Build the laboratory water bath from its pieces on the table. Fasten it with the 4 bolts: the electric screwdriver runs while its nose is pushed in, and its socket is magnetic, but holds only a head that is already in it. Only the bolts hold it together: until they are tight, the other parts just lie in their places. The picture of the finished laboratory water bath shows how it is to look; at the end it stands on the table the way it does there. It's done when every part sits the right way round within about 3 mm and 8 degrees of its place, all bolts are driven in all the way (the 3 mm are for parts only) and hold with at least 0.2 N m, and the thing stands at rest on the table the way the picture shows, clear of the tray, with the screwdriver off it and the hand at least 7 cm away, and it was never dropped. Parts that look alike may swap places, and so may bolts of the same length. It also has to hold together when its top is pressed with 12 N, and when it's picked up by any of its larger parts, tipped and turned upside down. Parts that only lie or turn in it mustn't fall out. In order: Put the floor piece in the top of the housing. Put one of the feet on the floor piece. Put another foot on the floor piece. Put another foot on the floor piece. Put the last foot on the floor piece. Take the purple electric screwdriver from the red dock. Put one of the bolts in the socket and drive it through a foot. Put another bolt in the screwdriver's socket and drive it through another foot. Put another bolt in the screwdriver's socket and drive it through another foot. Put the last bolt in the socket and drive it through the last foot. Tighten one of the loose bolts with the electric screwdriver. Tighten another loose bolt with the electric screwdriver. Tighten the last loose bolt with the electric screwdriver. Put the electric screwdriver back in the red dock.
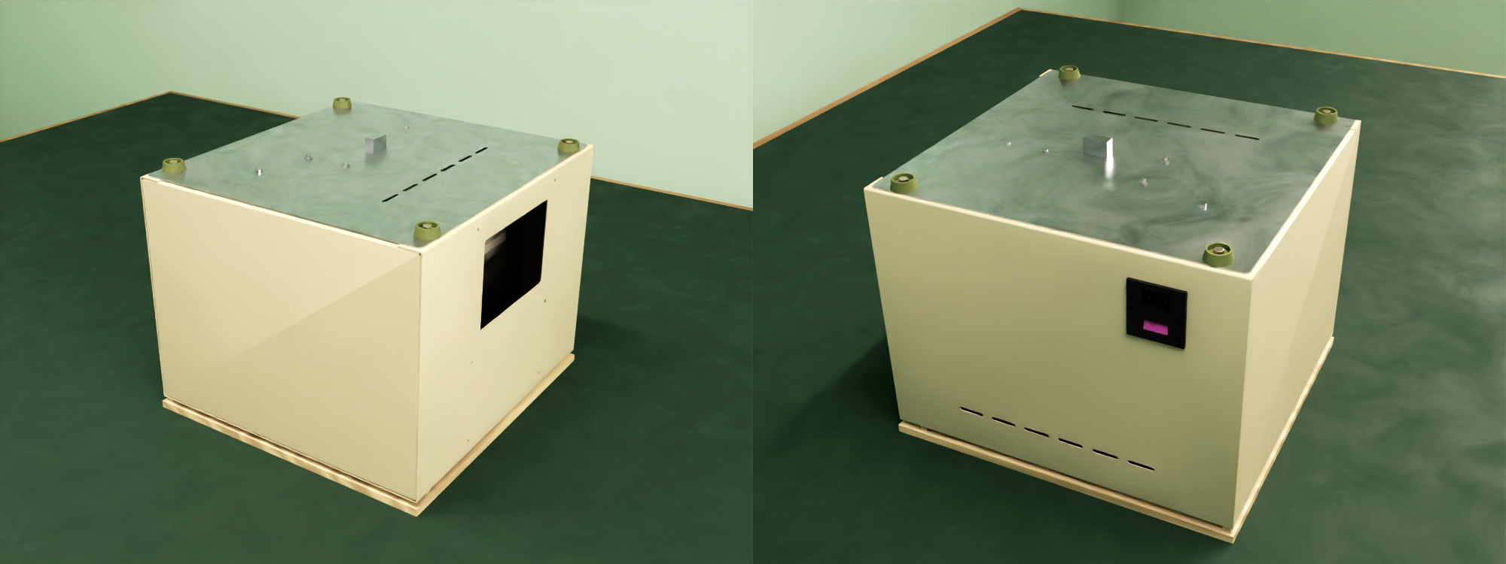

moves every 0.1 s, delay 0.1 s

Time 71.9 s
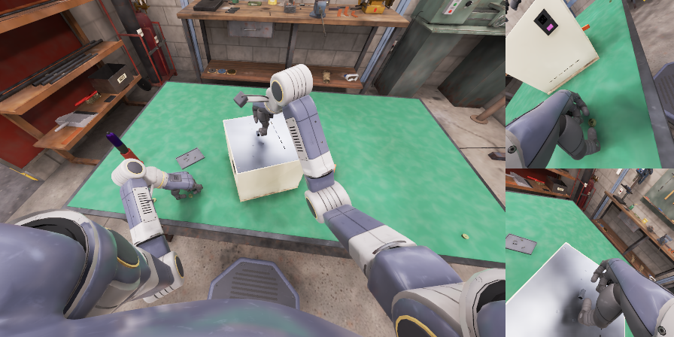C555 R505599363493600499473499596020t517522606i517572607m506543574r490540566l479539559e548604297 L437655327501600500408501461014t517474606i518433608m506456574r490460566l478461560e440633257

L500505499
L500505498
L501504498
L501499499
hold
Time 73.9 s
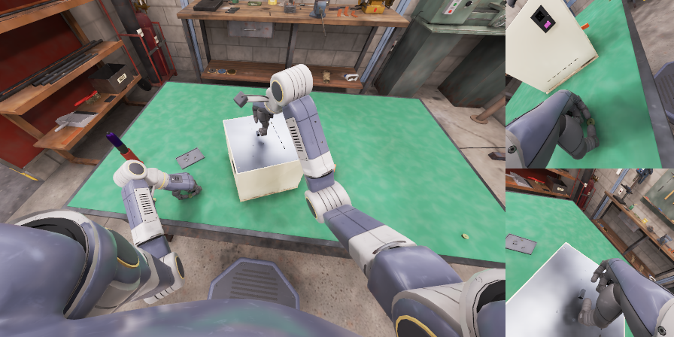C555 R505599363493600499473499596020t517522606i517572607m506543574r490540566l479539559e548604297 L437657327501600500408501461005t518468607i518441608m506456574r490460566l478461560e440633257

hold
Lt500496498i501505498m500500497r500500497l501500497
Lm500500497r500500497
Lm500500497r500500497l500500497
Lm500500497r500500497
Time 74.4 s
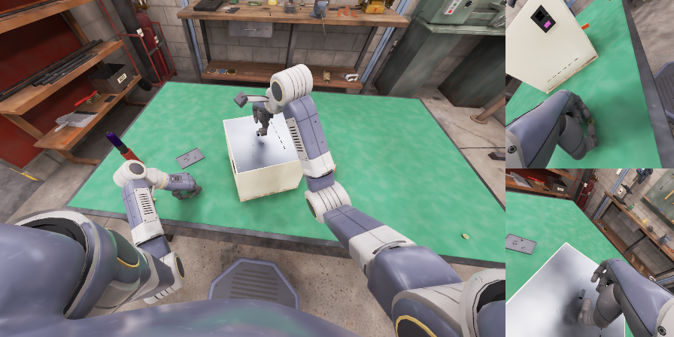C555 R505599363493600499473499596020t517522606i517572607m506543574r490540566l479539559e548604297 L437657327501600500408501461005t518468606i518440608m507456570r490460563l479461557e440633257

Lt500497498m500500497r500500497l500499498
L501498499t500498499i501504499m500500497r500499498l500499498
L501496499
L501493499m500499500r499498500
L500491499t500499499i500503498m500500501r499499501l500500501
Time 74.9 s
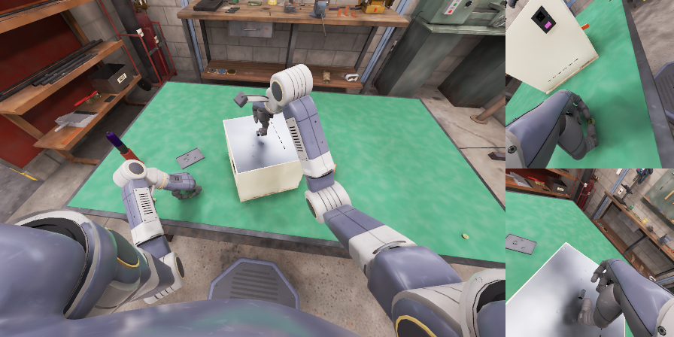C555 R505599363493600499473499596020t517522606i517572607m506543574r490540566l479539559e548604297 L437656327501600500408501461005t518468607i519441608m507456566r491459559l479460553e440633257

L500490499m500500502
L501490499m500501502r500500501l500500502
L501494499m500500502r500501501
Lr500501501
L500499499m500500501
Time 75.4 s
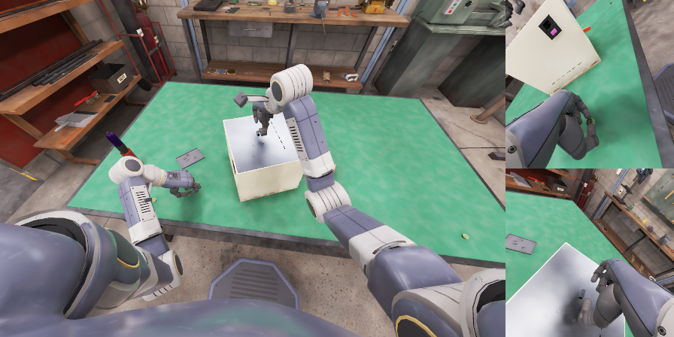C555 R505599363493600499473499596020t517522606i517572607m506543574r490540566l479539559e548604297 L437652327501600500408501461004t518468607i518441608m507456568r490459560l478460555e439632258

Lm500500501r500500501
Ll501500501
hold
Lm500500501
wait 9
Lt499500499
hold
hold
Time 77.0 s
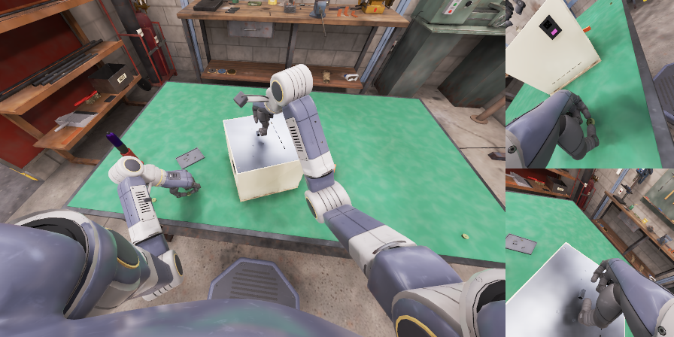C555 R505599363493600499473499596020t517522606i517572607m506543574r490540566l479539559e548604297 L437652327501600500408501461005t518468607i518441608m507456570r490459562l479460556e439632258

hold
hold
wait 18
R502498498 L501497500
R505492497 L502490501500499500500
R511487495500501500500i500499500 L504482504500497500500
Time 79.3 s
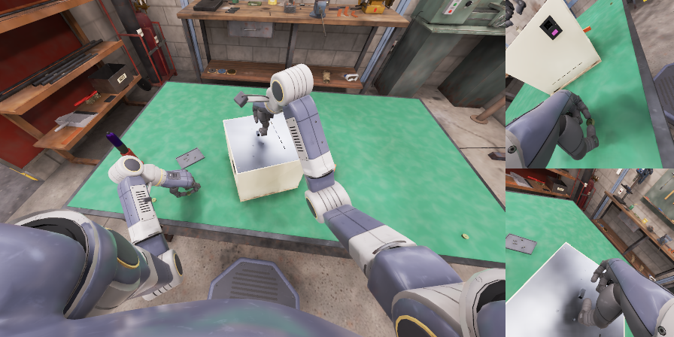C555 R505598363493600499473499596020t517522606i517572607m506543574r490540566l479539559e549604297 L437651327501600500408501461005t517468606i518441608m507456570r490459562l479460556e439632258

R524489491500502500500 L508472509500494500500
R537495486500502500500 L513464514500492500500
R546500483500502499500 L516460518500490500500
R549504482500503499500 L518460521500488500500
R548506481500503500500t500501500 L519460522501487500500
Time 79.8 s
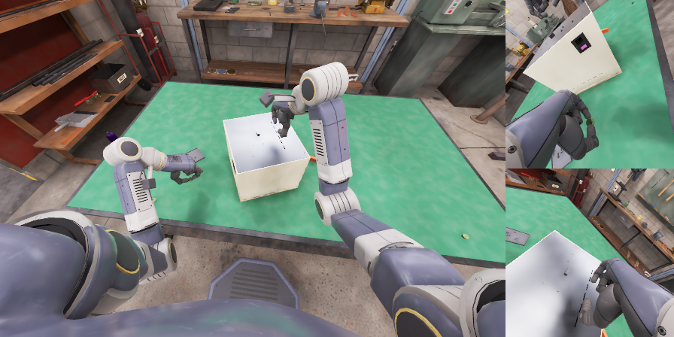C555 R523595357494600500477499597020t517522606i517571607m506543574r490540566l479539559e555606295 L443634335500600500414500448005t517468606i518441608m507456570r490459562l479460556e434630266

R547507481500503500500 L519461523501487500500
R547508482499503499500t500503499i500497499m500500499r500500499l500500499 L520461525500486500500
R547508482499502499500t500501500i500499500m499500500r500501500l500500501 L521462527500486500500
R547508482500502499500t500503500i500497500m500500499r500500499l500500499 L522464528500487499500t500499500
R547508482500503499500t500499501i500500501m500500501r500500501l500500501 L523466530500487499500
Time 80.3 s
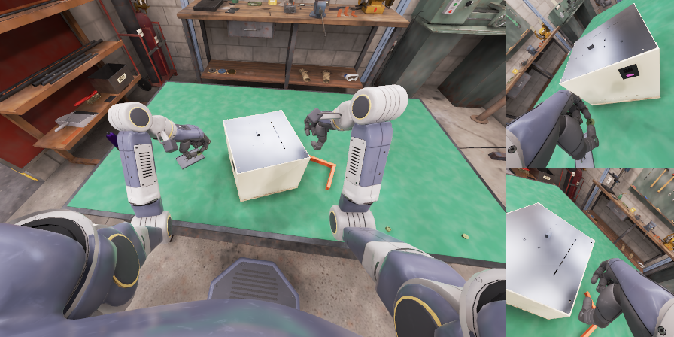C555 R549600347494600500482499598017t517524606i517569607m506543574r490541566l479539559e565614286 L453613349500600500430500428005t517468606i518441608m507456570r490459562l479460556e429622284

R548507482500503499500t500499500i500501500 L524469531501486500500
R548507482499503499500t500499500i500501500 L526473533501486500500
R547507482499503499500 L527477534501487500500
R547508483500503500500m500500499 L527482533500488500500
R548507482500503500500 L524489530501488500500
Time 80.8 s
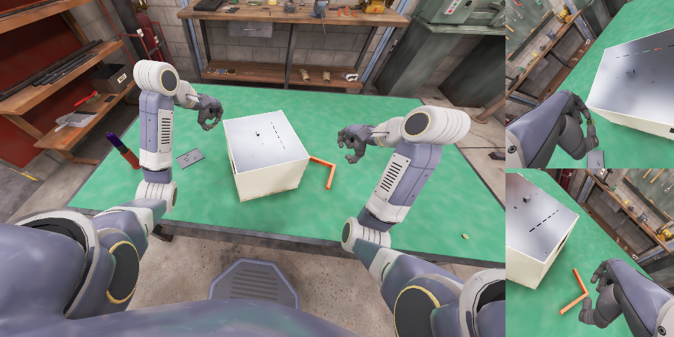C555 R575604337496600500488500599017t517524606i517569607m506543575r490540567l479539560e573619277 L467598368500600500450500413005t517468607i518441608m507456570r490459562l479460556e432609304

R548507482500503499500 L520496524501490500500
R547508482500503499500t500503499i500497499m500500499r500500498l500500499 L511504514501494500500
R547508482500503499500t501505499i501496499m500500497r500500497l501500497 L504510506501497500500
R546508483500503499500t501506499i501495499m500500497r500500497 L500508501e497503497
R546508483500503499500t500499501i500501501m500500502r500500501l500500501
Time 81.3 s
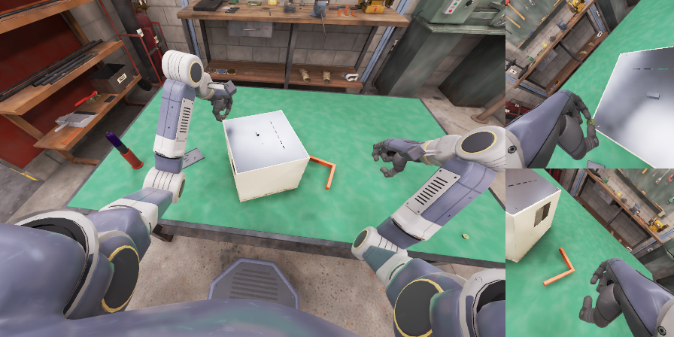C555 R601609328496600500493499600012t517528605i518566607m506543572r490540564l479539558e580620270 L475599377500600500462500408005t517468607i518441608m507456570r490459562l479460556e438604309

R546510481500503499500i499503501m500500503l500500502
R546511479500503499500i499503501
R545512478500503499500 Li500502499
R544514478500503499500 Lt500499499
R543516477500503499500
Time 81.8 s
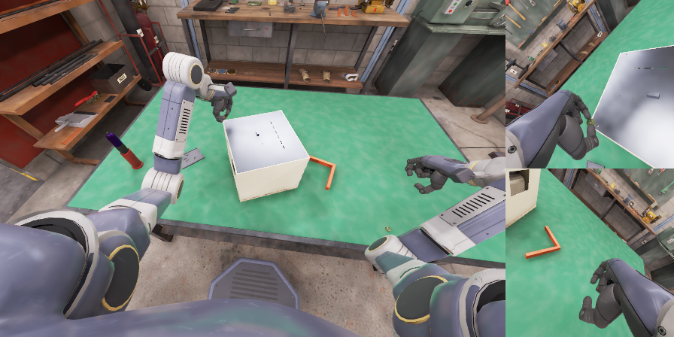C555 R626615317497600500499499600015t517526606i517568608m506543574r490540566l479539559e587619264 L474599377500600500462500408005t517468607i518441608m507456570r490459562l479460556e437604309

R543517477500503499500
R543517477500503499500
R542516477500502499500
R540517477500503499500
R540517478500503498500
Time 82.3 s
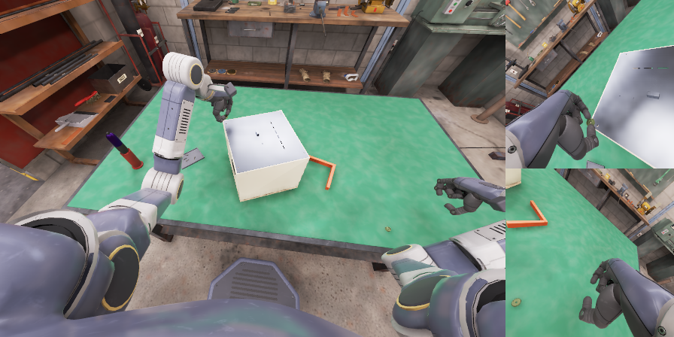C555 R650625305498600500504500600015t517526607i517568608m506543574r490540566l479539559e594617259 L474599377500600500462500408005t517468607i518441608m507456570r490459562l479460556e436604309

R540517478500503498500
R540517478500503499500
R540518478500503499500
R539518478500503498500
R536520481500503498500
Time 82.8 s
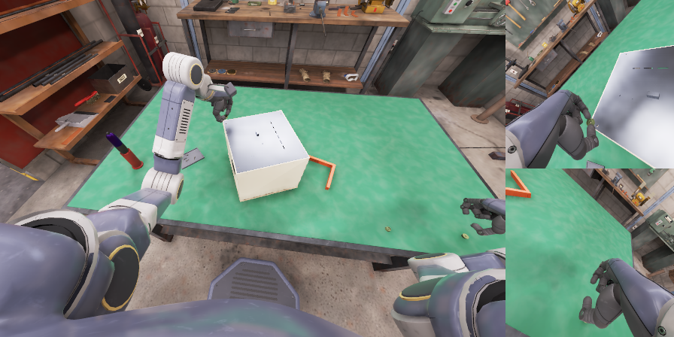C555 R673636293499600500509500600015t517526607i517568608m506543574r490540566l479539559e603611254 L474599377500600500462500408005t517468607i518441608m507456570r490459562l479460556e436604309

R530521484500502499500t500501500i500499500
R522522488500502499500
R514521492
R506518496
R502513498
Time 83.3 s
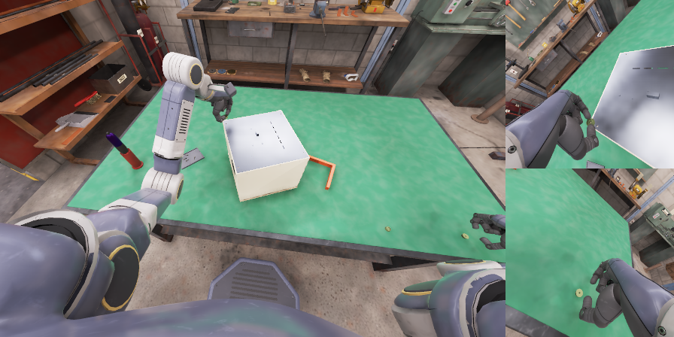C555 R686648284500600500512500599014t517527606i517567608m506543574r490540566l479539559e611603248 L474599375500600500462500408005t517468607i518441608m507456570r490459562l479460556e436605307

R500507499
hold
hold
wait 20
L499501499
L498504499
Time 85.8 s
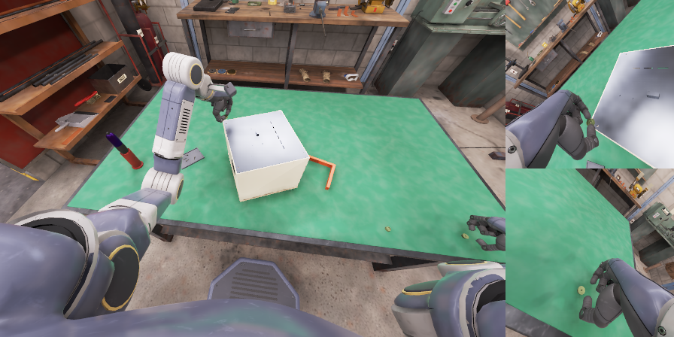C555 R687651286500600500512500599014t517527606i517567608m506543574r490540566l479539559e611603250 L474599377500600500462500408005t517468607i518441608m507456570r490459562l479460556e436604309

L497507499
L497509500
L497510500
L498510500
L498508500
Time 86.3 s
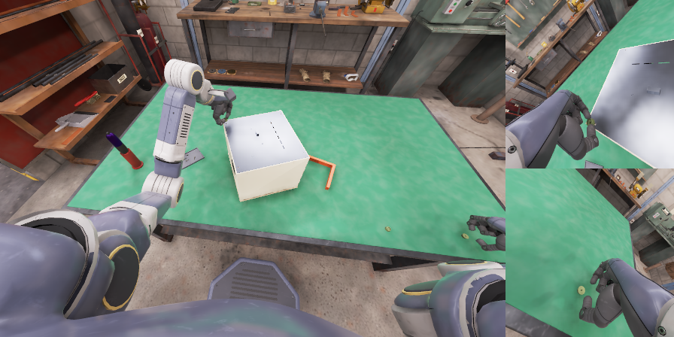C555 R687651286500600500512500599014t517527606i517567608m506543574r490540566l479539559e611603250 L474603377500600500462500408005t517468607i518441608m507456570r490459562l479460556e436607307

L498507499
L499505499
L499503499
L499502499
hold
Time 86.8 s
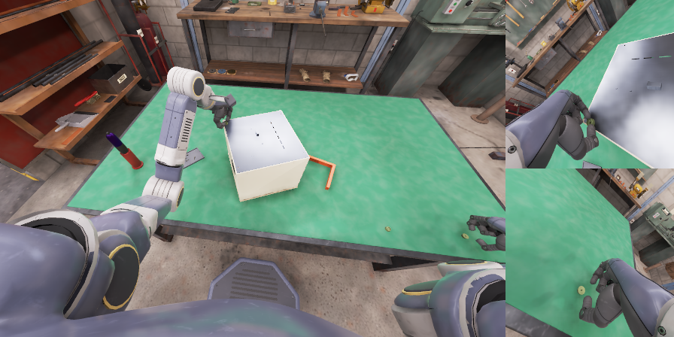C555 R687651286500600500512500599014t517527606i517567608m506543574r490540566l479539559e611603250 L473607378500600500462500408005t517468607i518441608m507456570r490459562l479460556e436609305

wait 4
Li500502499
Li500501500
Lt500501500i500499500
Lt500503501i500498500
Lt500504500i500496500
Lt500505501i499494500
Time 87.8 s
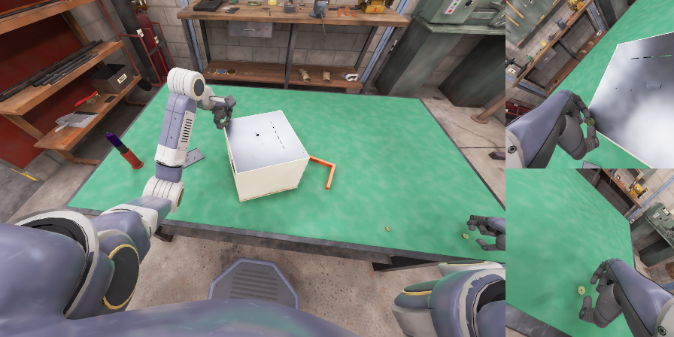C555 R687651286500600500512500599014t517527606i517567608m506543574r490540566l479539559e611603250 L473607378500600500462500408007t517470607i518439608m507456570r490459562l479460556e436609305

Lt500502500m500500502r500500502l500500502
Li499496500m500500503
Lt500500499i500497500m500500503r500500502
Lt500500499m500500502r500500502l500500501
Li500499500m500500502
Li500501500l500501501
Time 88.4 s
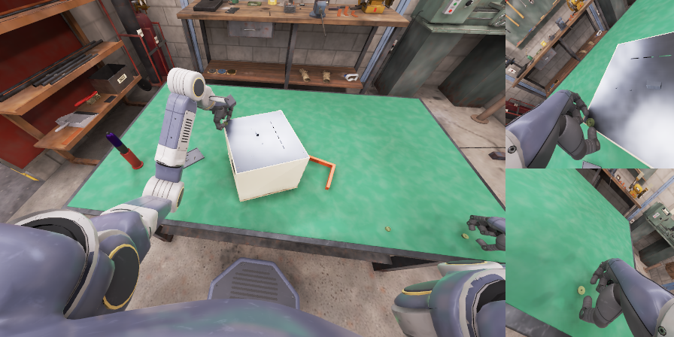C555 R687651286500600500512500599014t517527606i517567608m506543574r490540566l479539559e611603250 L473607378500600500462500408014t517473606i517432608m507456573r490459565l479460558e436609305

Lr500501501
hold
Ll500500501
L499497499
L499493499
L499489499
L499488499
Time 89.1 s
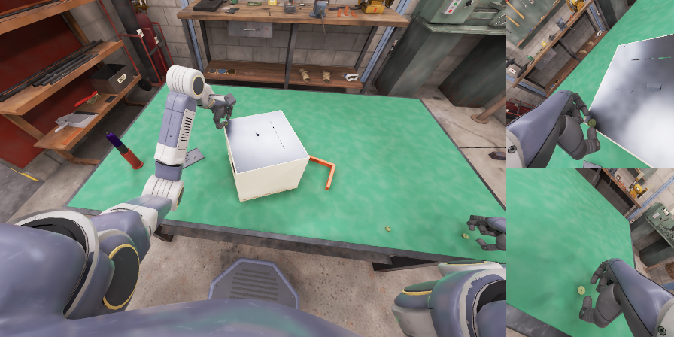C555 R687651286500600500512500599014t517527606i517567608m506543574r490540566l479539559e611603250 L473605378500600500462500408013t517473606i517433608m507456574r490460566l478461560e436608305

L500489499
L501489499
L501490499
L500494499
L500496499
